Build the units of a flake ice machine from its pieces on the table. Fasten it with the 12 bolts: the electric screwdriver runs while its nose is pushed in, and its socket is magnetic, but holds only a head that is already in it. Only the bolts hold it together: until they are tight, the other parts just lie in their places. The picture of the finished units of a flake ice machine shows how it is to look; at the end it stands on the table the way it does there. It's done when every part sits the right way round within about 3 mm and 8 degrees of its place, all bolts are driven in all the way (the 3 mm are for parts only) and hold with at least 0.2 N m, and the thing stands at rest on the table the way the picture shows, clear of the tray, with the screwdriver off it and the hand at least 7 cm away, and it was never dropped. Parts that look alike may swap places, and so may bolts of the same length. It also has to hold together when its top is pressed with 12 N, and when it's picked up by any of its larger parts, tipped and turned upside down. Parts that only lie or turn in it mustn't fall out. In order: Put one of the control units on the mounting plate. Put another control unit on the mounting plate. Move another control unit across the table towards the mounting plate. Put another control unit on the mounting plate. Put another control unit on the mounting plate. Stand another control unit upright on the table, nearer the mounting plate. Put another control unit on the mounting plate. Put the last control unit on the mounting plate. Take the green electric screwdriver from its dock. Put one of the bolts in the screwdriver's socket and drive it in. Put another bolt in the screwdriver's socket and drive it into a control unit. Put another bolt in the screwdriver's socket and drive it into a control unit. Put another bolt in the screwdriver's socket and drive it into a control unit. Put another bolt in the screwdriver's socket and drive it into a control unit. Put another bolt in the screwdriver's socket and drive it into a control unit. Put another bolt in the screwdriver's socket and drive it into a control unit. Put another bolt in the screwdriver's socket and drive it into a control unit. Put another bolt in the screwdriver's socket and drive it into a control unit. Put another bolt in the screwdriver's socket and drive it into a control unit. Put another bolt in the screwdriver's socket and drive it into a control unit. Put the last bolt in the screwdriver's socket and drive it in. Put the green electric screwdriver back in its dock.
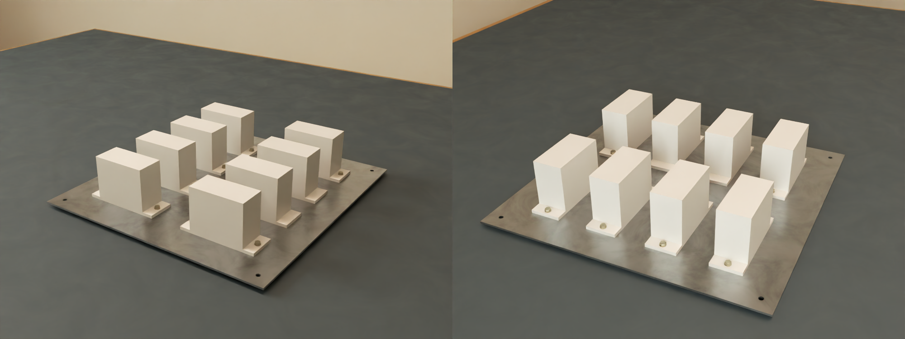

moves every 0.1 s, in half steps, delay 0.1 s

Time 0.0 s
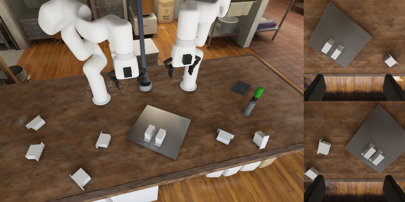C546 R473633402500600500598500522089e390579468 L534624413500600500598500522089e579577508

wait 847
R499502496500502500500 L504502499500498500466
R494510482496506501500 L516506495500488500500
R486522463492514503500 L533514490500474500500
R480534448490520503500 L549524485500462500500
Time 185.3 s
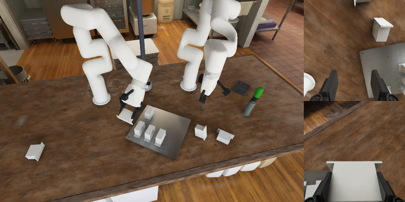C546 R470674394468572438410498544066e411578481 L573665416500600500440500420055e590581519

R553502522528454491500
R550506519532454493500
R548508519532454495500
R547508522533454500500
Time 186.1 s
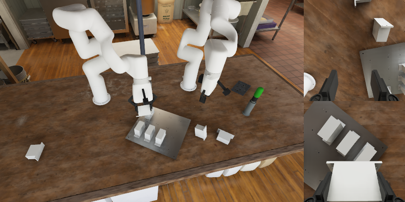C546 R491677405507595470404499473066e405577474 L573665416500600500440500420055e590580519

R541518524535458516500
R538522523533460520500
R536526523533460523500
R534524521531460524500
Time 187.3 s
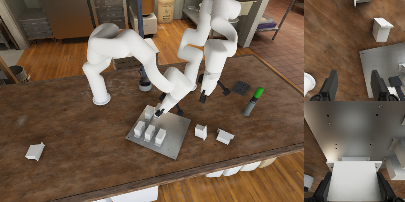C546 R513695418458589519457499410066e451592443 L573665416500600500440500420055e590580519

R500528500
R499514498
hold
hold
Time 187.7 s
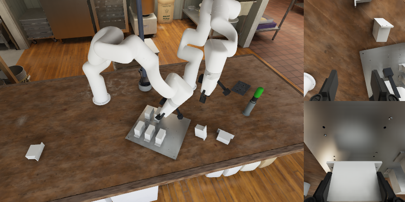C546 R513703418457588519458500409066e454595441 L573665416500600500440500420055e590580519

hold
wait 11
R500500500
R500506500
R501514502
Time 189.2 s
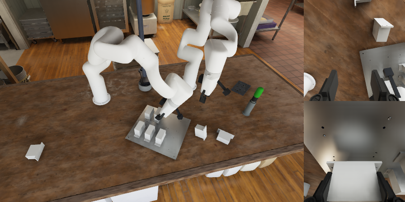C546 R513703418457588519458500409066e453595441 L573665416500600500440500420055e590580519

R500516503
R501514502
R502510499
R500510500
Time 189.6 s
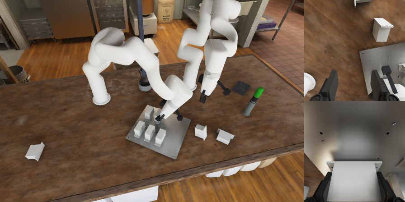C546 R513706418457588519458500409066e455596441 L573665416500600500440500420055e590580519

R502506499
R500506500
R502504499
R500506500
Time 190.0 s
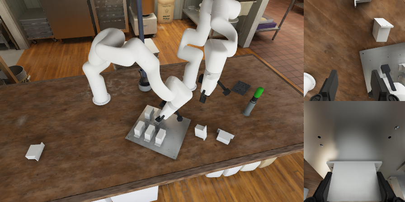C546 R513707418457588519458500409066e455597440 L573665416500600500440500420055e590580519

R500504500
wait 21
R500504500500500500516
hold
hold
hold
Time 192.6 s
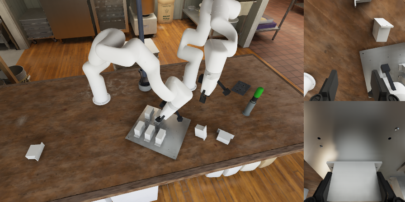C546 R513708418457588519458500409068e455597440 L573665416500600500440500420055e590580519

R500500500
hold
hold
R500482500
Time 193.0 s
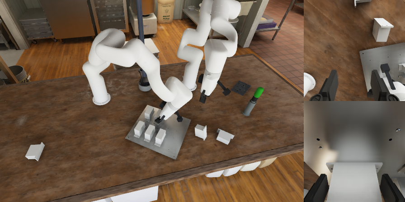C546 R513708418457588519458500409082e456597440 L573665416500600500440500420055e590580519

R500460500500500500507
R498432497500502500500
R487418493501506502500
R465428471500518500500
